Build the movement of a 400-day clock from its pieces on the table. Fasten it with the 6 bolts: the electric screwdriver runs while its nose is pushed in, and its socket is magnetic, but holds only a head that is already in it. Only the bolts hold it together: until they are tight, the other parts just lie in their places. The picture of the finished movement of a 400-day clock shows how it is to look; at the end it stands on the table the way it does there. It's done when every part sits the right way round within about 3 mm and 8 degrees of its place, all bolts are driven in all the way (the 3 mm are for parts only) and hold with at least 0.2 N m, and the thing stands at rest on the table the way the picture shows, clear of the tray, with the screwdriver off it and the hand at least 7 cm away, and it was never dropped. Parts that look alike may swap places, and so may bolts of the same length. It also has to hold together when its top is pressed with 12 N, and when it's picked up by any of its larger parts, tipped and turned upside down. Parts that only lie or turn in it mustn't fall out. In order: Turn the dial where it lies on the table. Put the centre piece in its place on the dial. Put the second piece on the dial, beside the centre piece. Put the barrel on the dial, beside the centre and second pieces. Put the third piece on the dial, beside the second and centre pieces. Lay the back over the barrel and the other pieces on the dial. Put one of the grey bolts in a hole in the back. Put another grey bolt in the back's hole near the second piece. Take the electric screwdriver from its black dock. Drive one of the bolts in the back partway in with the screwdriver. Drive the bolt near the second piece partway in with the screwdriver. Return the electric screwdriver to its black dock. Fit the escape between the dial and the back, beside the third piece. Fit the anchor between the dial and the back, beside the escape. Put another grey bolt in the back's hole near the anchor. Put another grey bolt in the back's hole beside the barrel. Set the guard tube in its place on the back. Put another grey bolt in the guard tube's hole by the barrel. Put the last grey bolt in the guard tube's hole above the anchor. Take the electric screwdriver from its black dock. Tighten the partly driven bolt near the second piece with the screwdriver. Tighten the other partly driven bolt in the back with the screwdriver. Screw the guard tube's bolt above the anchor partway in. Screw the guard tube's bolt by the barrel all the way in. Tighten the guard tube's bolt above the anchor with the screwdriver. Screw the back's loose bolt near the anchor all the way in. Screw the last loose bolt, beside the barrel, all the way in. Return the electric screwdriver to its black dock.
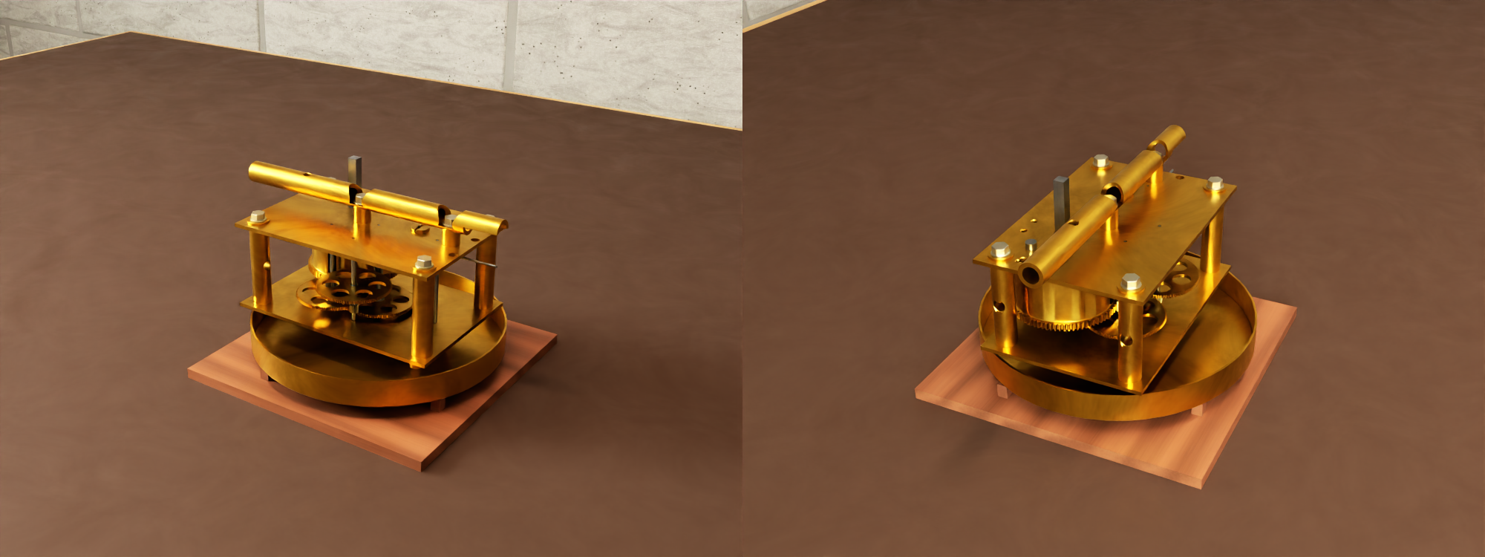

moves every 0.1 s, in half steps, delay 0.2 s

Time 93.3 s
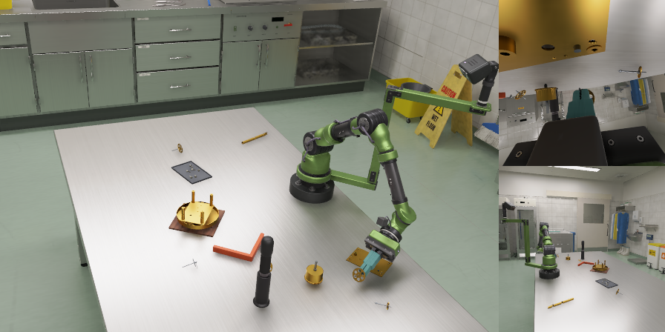C529 R601757553440551439573504432001e607666626

R446448494482522482500
R432444494475528477500
R421450494472532474500
R411458495470534473500
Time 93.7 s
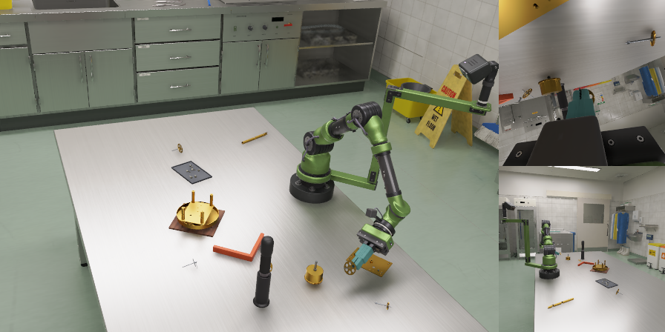C529 R592748551438551440563488424001e602661628

R408460498468534473500
R411460501466536472500
R414462504465536473500
R412466508465536473500
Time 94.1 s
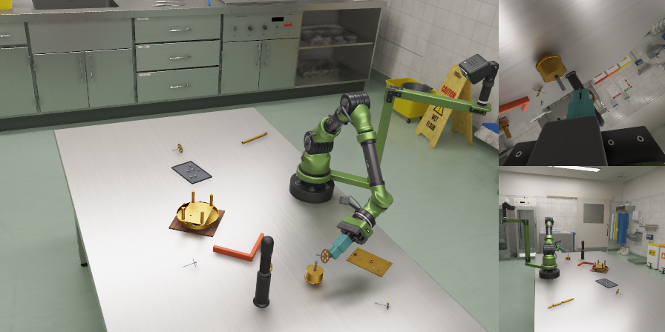C529 R572739550434551445537458417001e593654632

R411468512465538473500
R411470518463538474500
R414472524465538476500
R415474528465538476500
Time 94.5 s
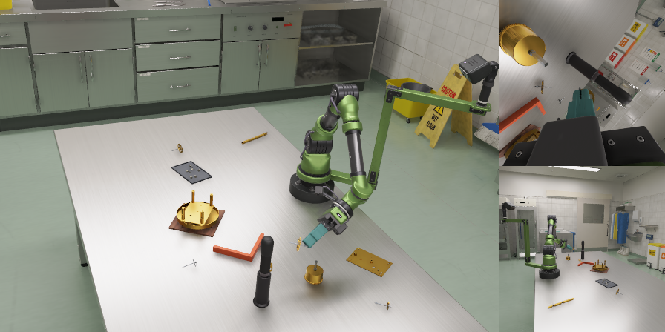C529 R553731552430551451502432427001e584650637

R412478531463538477500
R411480535462536479500
R411478538460538477500
R415480539460538477500
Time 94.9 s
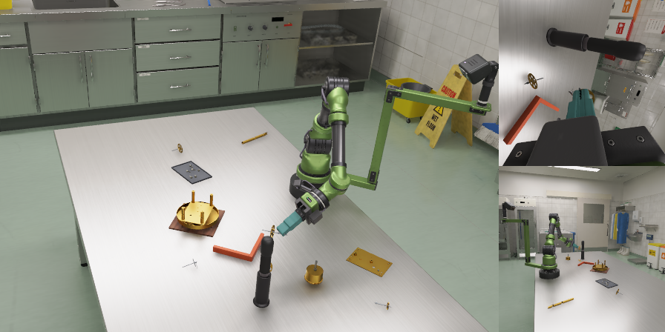C529 R534726559426551457471417452001e578646642

R421484539462538479500
R425490546462538482500
R428496555462538482500
R432498559462538482500
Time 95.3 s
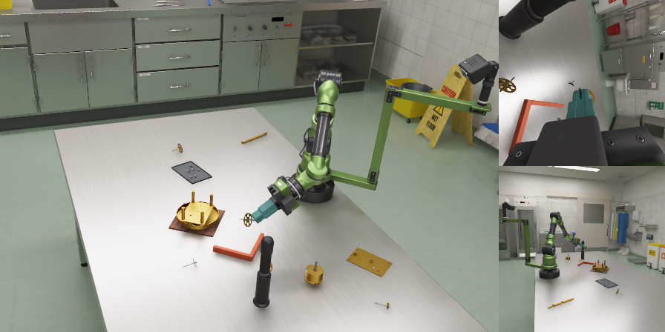C529 R515722567423552464448415489001e573644647

R435500559460540483500
R436500561459540484500
R438502565459540484500
R443504568459540484500
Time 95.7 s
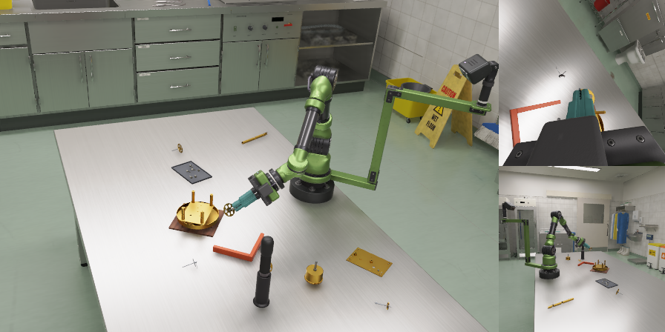C529 R501722580420553471440426530001e570642652

R447506569460540486500
R452508568462538487500
R455512568460540489500
R457518571459540490500
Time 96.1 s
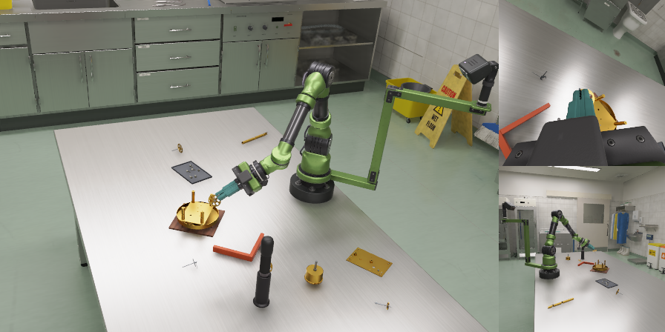C529 R488723595419554479447447567001e567641656

R457526576459540490500
R462534578459540490500
R467542575460540491500
R476554564466534491500
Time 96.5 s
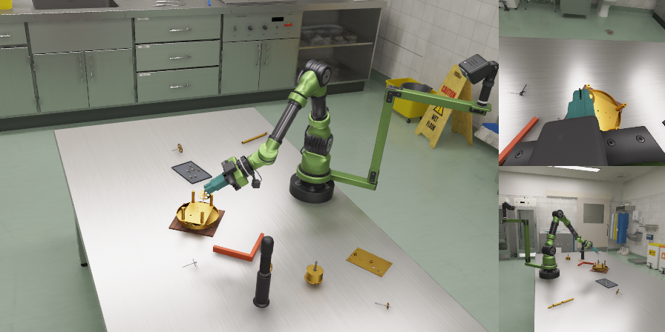C529 R479728611418556487468475592001e564640658

R483566548475526494500
R491560531483516497500
R499544513493508499500
R500526503
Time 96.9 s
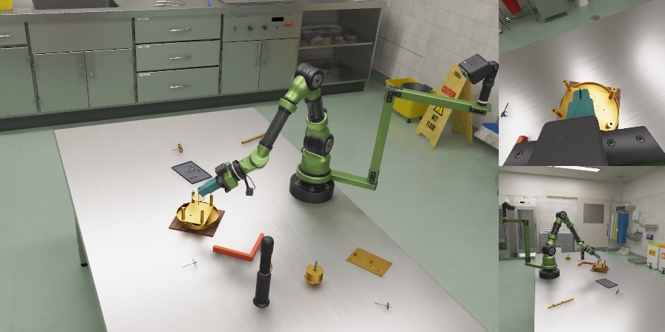C529 R474740623419558493489498599001e557643655

hold
hold
hold
hold
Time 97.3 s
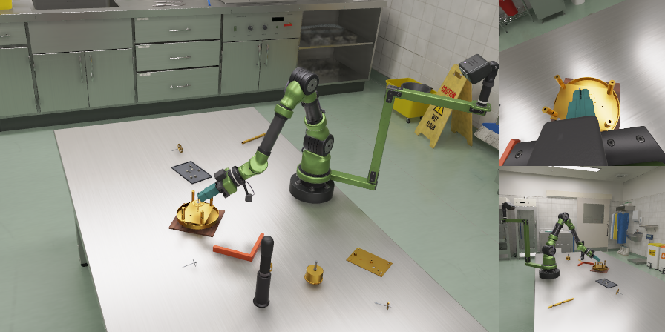C529 R474745624419558493491500600001e553645652

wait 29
R500502500
R500502497500498500500
R499504496500496500500
hold
hold
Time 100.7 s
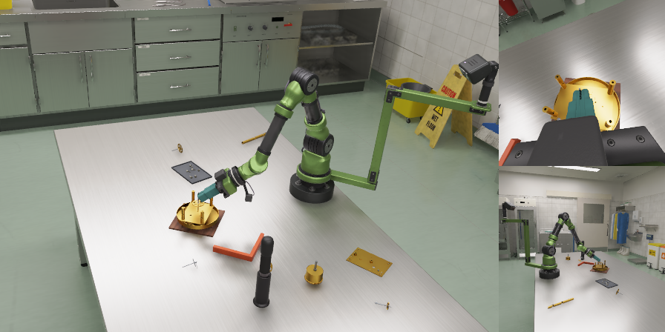C529 R474745624419558493491500600001e553645652

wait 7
R499500501
hold
hold
hold
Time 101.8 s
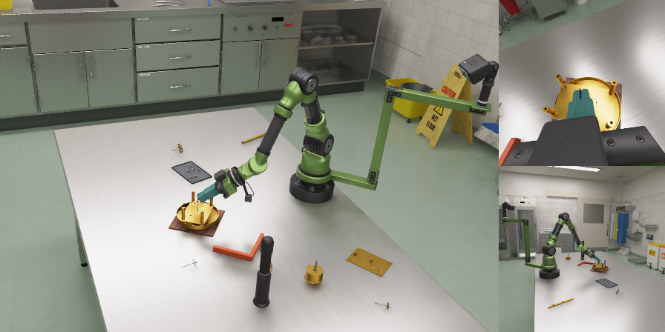C529 R473745624419558492490500599001e553646652

hold
hold
Re493500507
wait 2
R499502499
R499508499
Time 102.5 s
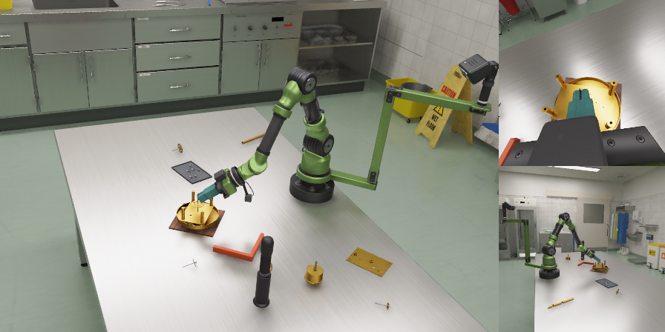C529 R473746624419558492490500599001e552646653

R500508500
hold
hold
hold
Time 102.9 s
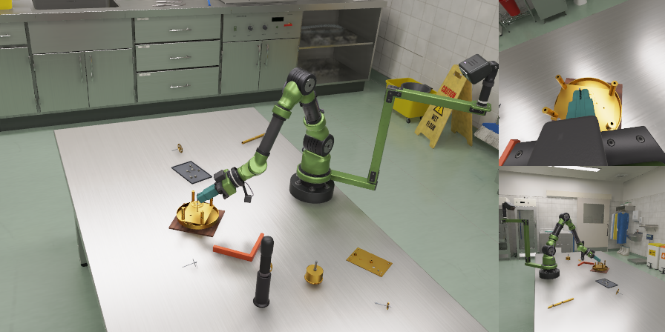C529 R473746624418557492490500599001e551646652

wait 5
R501506501
R501504501
R501500501
R503498500
hold
hold
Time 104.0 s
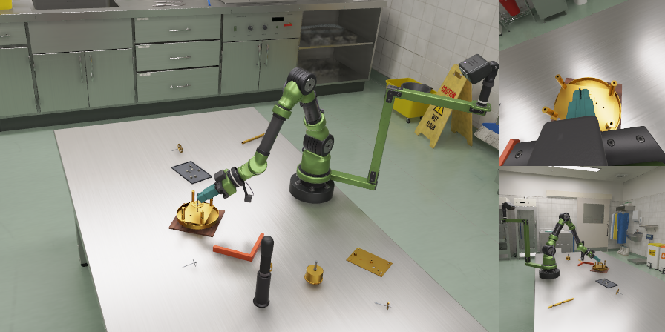C529 R473746624419558492490500599001e552646653

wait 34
R500498500
R500498500499500501500
hold
R501500501
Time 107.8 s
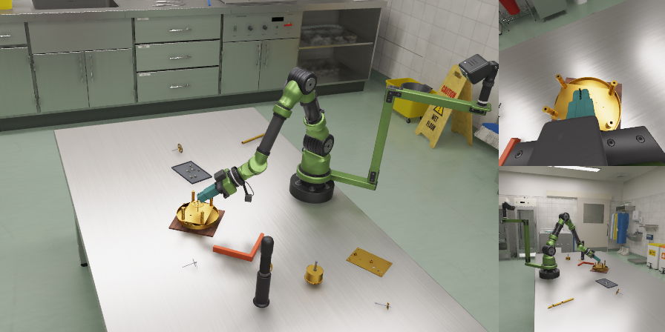C529 R473745624419558492490500599001e552645653

hold
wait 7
R499500501
hold
hold
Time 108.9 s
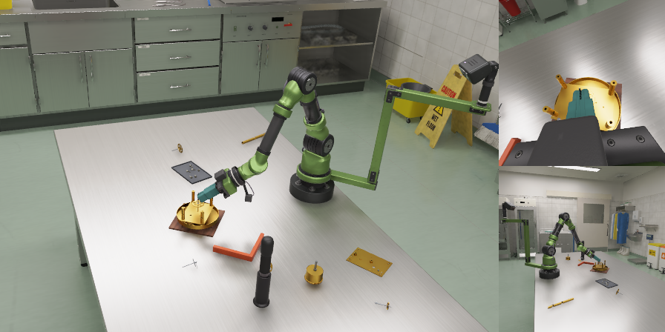C529 R473745624419557491490500599001e552645653

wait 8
R500504500
R500506500
R500506500
R500506500
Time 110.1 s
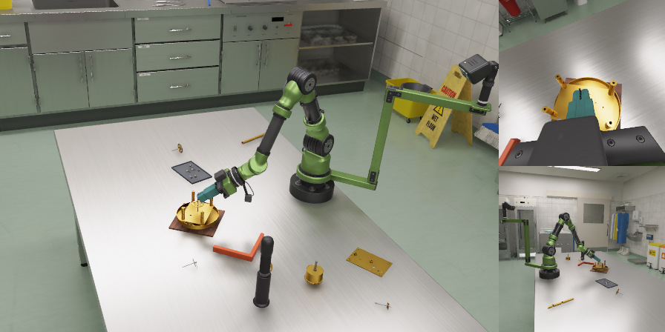C529 R473746624418557491490500599001e552646653

hold
hold
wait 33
R499506501501498501500
R499512501
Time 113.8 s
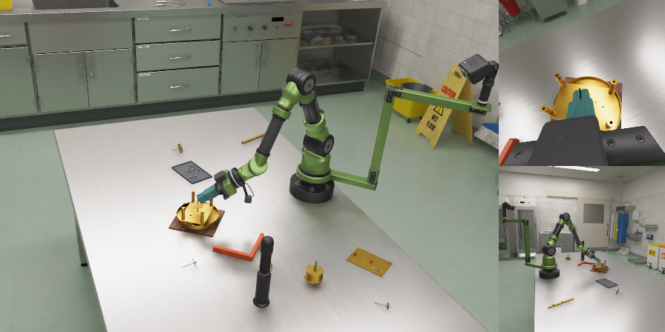C529 R473747624419557491490500599001e551646652

R499516501
R499518501
R500518503
R501514501
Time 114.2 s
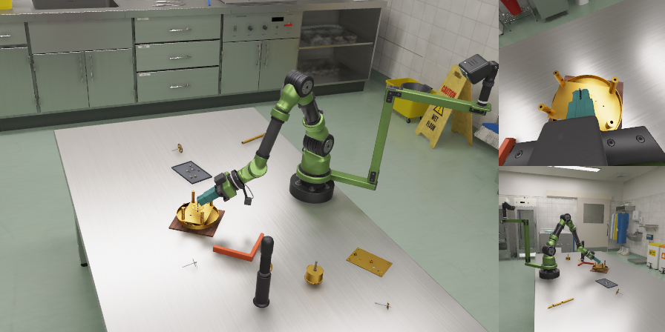C529 R473749624418557491488500599001e549647651

R501512501501500501500
R501510501
R500506500499500501500
hold
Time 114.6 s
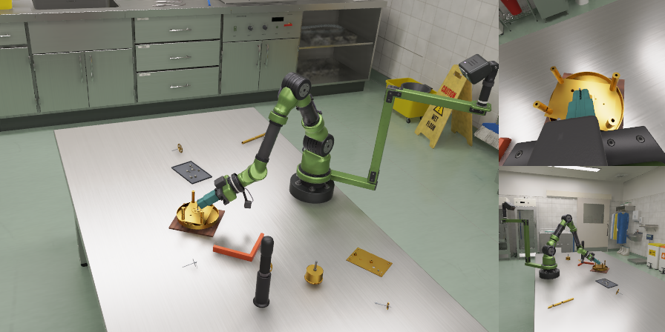C529 R473752624418556490488500599001e547649649

R499502499497500500500
R500500497
R500502497
R501504499
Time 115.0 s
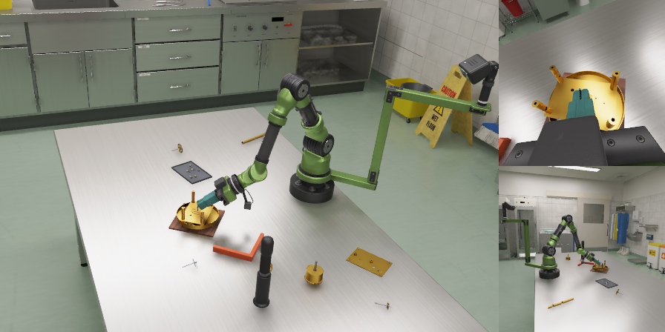C529 R473753624418556490488501599001e546650649

hold
R500504500
R500506500
hold
hold
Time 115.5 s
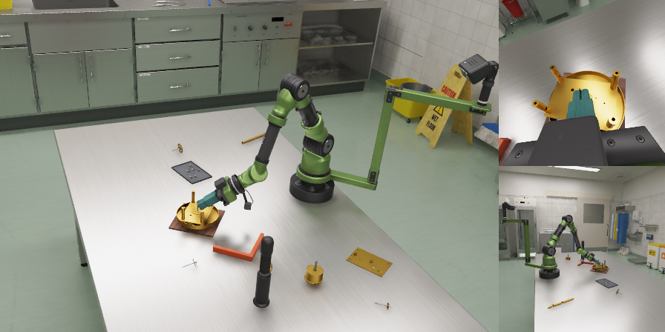C529 R473753624417555490488501599001e546650649

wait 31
R500506500499500499515
R500506500499500499507
hold
hold
hold
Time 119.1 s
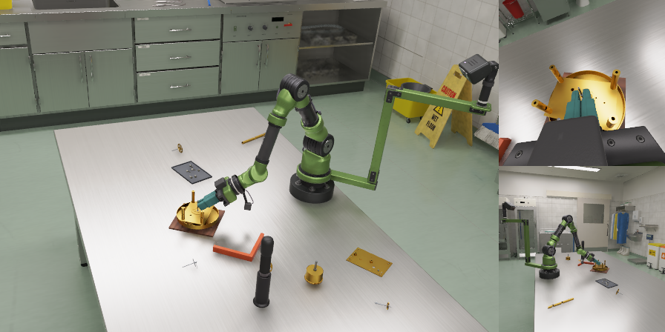C529 R473753624417555489488502599013e546650649

hold
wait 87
R503494500
R510484501
R517476500
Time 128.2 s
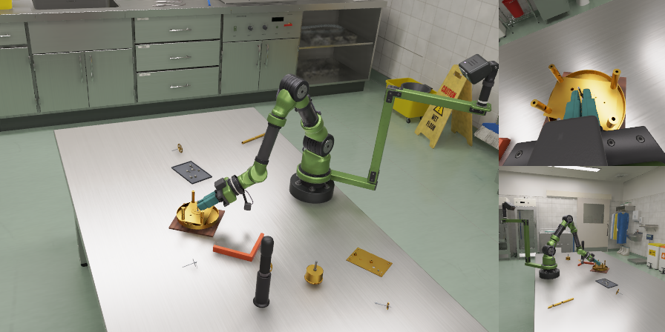C529 R473754624418556489488502599007e546650649

R520472500
R513466507504500499500
R496460521509504494500
R473460541513508493500
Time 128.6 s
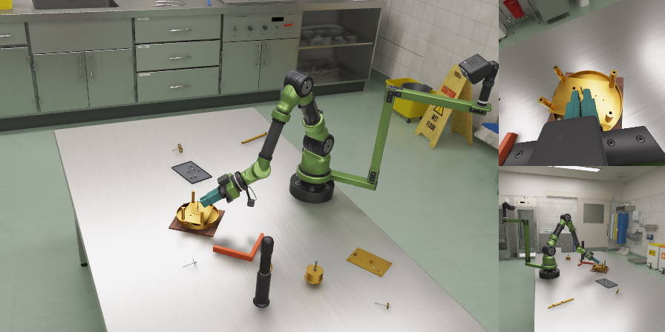C529 R476749624418556489488502599007e550647652

R450466558517510489500
R436476569521512485500
R432484573523512483500
R436490578521510482500
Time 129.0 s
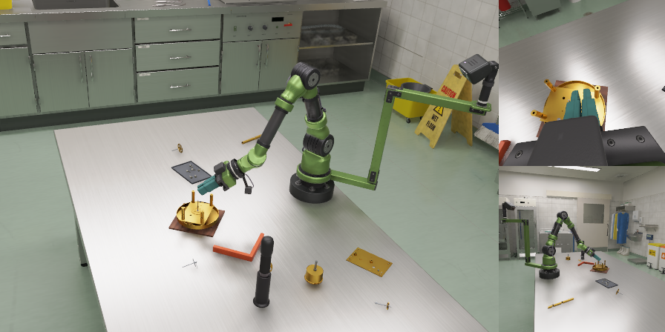C529 R471741632421561499493493600007e555643658

R442492580518510482500
R447492580517510480504
R452494582517508480500
R456498586516508479500
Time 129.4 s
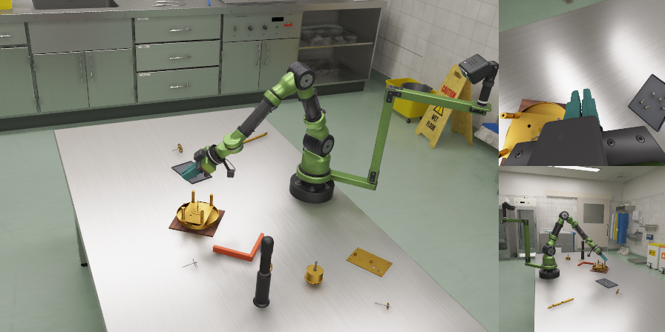C529 R457738649430570515500479598007e550644659

R460502588513508479500
R466504588511506477500
R471506590510506479500
R473508592509506480500e460520523
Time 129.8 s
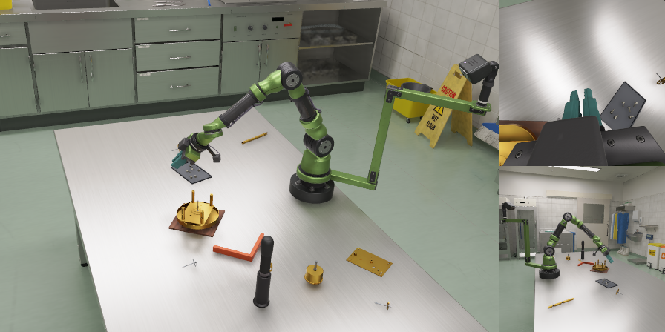C529 R447737668443577527502468595011e541647665

R473506592507506479500e460526511
R476508592506504477500e459528507
R480512593504504479500e458532511
R487516598503504480500e458534514
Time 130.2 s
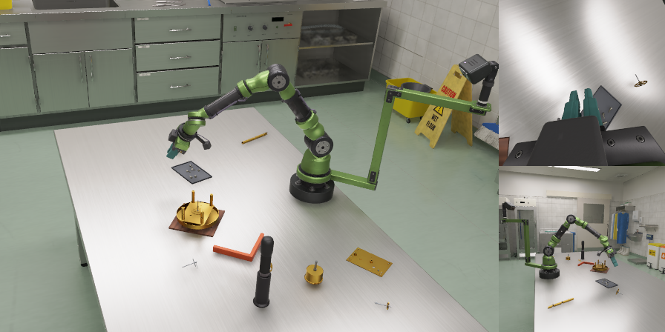C529 R441739688458584535501462593011e532651670

R493518598503504480500e459538515
R495516598500504480500e458542517
R497516596499504482500e456546521
R498520595499504482500e455552525
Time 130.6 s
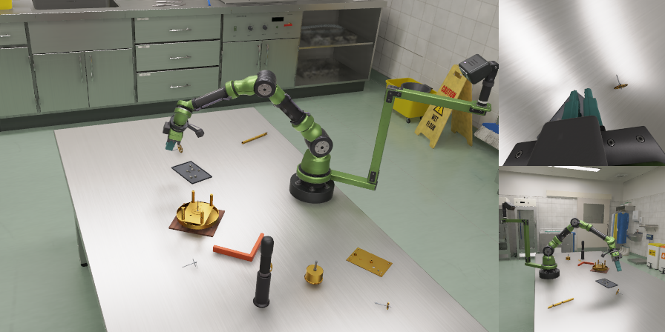C529 R437742709473588538498460592011e523659673

R503528593499504482500e452564522
R503536585497502483500e452576514
R501546575496502487500e452588508
R500546557497500492500e462580504
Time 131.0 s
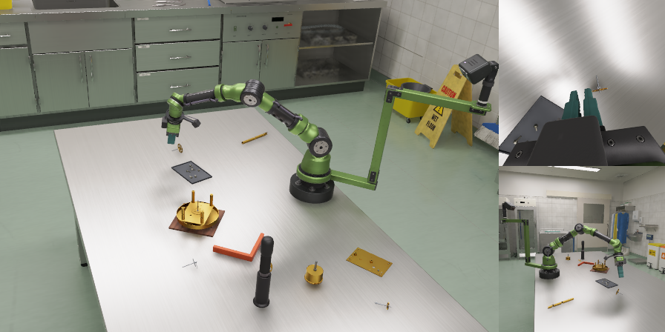C529 R437747730487592537496462592011e513671678

R498540533
R497528514e490528499
R500514506
hold
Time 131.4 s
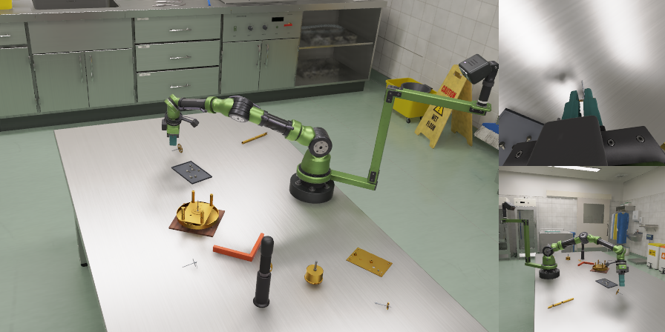C529 R437756742494593535493464593011e505686680

hold
hold
hold
hold
hold
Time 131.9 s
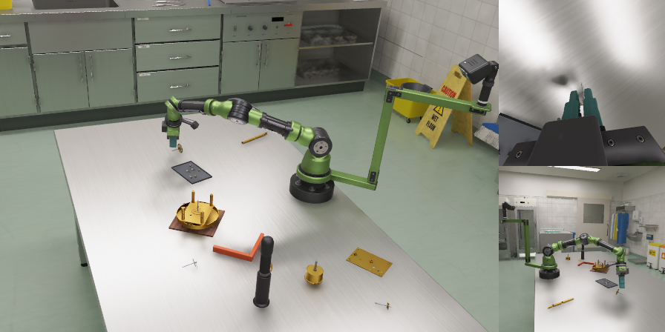C529 R437758742494593535493464593011e504688680

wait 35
R501504501
R503512506
R503520508e494516500
R500522508
R499522507e493524499
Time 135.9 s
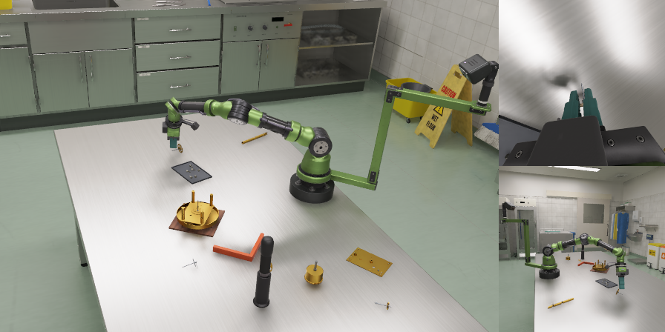C529 R438760743494593535493464593011e504689680

R499520507
R497516506
R499512504e496518499
R499508504
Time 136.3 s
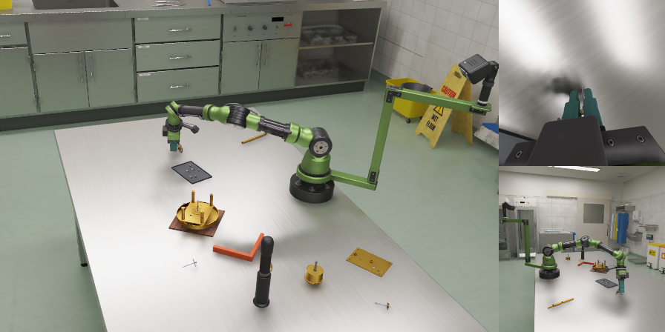C529 R437764745494593535493464593011e502693680

hold
hold
hold
R500500500501502499500
hold
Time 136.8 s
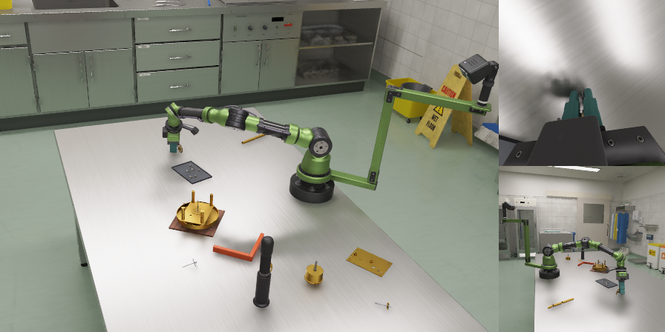C529 R437766745494593535493464593011e502696680

R501500501500500500500
hold
hold
hold
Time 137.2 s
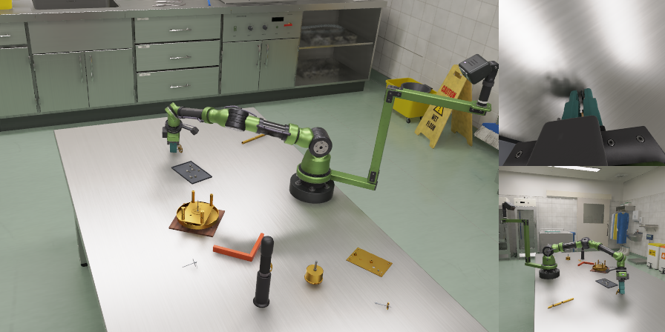C529 R437766746494593536494464593011e502696680

hold
hold
hold
R500500500500500500489
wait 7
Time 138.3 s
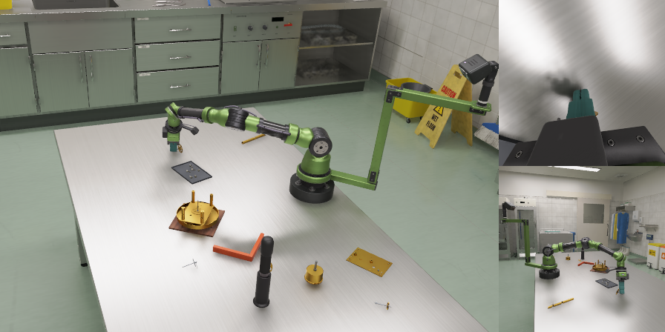C529 R437766746494593536494464593001e502696680

hold
hold
hold
hold
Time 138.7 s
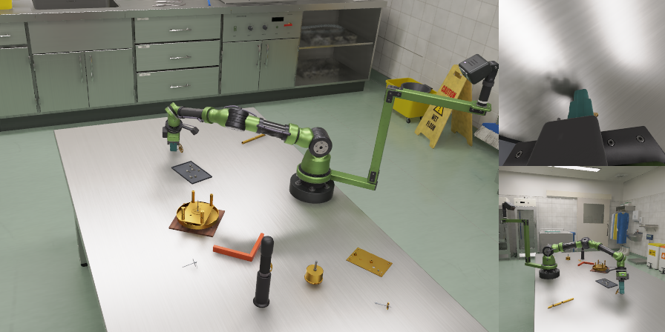C529 R437766746494593536494464593000e502696680

hold
R500500500500500500514
R500500500500500500511
hold
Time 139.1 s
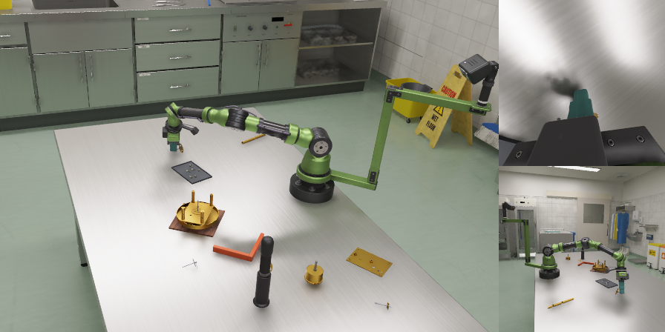C529 R437766746494593536494464593000e502696680

hold
hold
hold
hold
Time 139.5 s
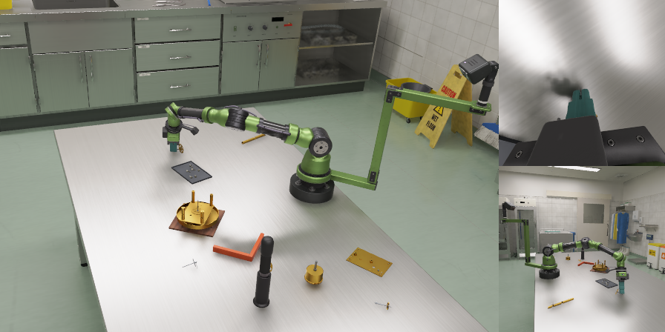C529 R437766746494593536494464593009e502696680

hold
hold
hold
hold
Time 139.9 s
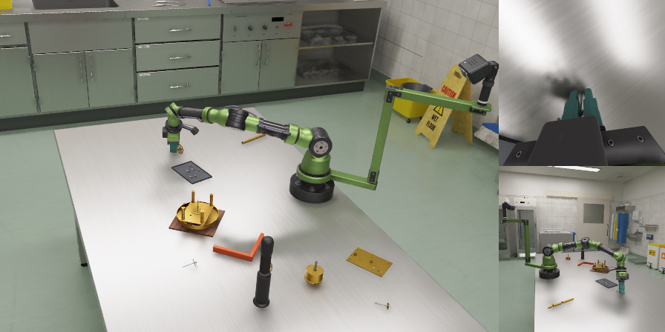C529 R437766746494593536494464593011e502696680

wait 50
R500498497
R503488494
R503480492e501494484
R503474489501502499500
R504472487503506500503
R501466484506514500500
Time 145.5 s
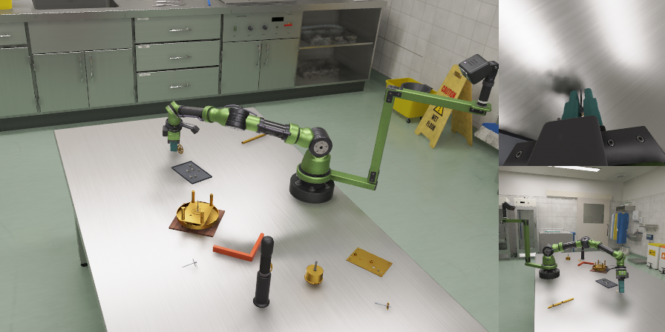C529 R438763745494593536494464593011e502695678

R499470484508522497500
R497484489508524497500
R499500496507522499496
R501512504504512499500
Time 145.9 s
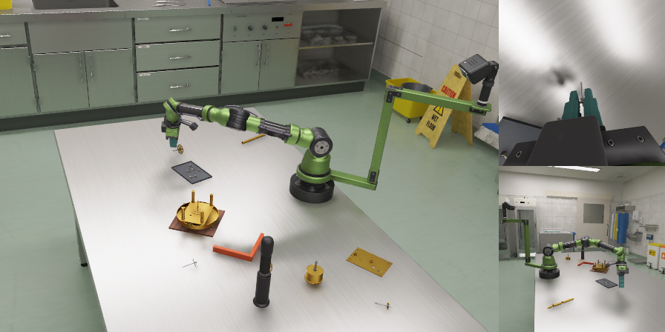C529 R438756741499592540503460592014e502694675

R501518507
R500512506500500500505
hold
hold
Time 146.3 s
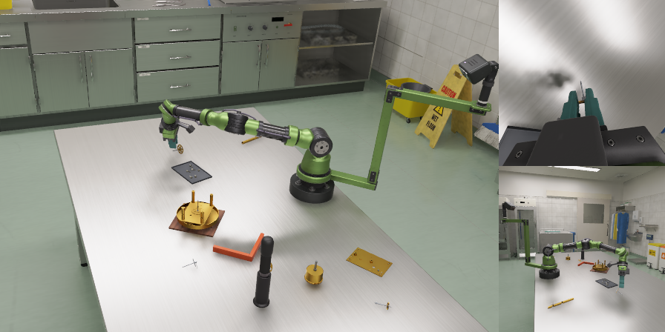C529 R438758741504590543511457590010e501698676

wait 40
R501502501
R501510507499498501500
R500520511497494500500
R500526514497494500500
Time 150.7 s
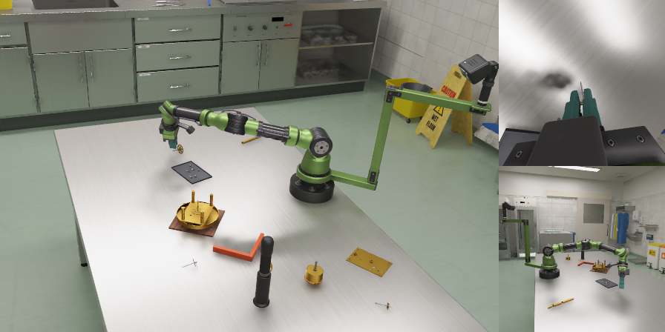C529 R438759742504590543511457590009e501698676

R501526513
R501522510e497518503
R500516506
R500508503
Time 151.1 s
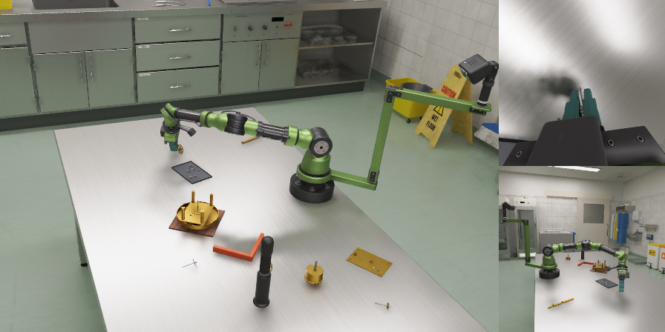C529 R438764745502591541509459591009e501700678

hold
hold
hold
hold
hold
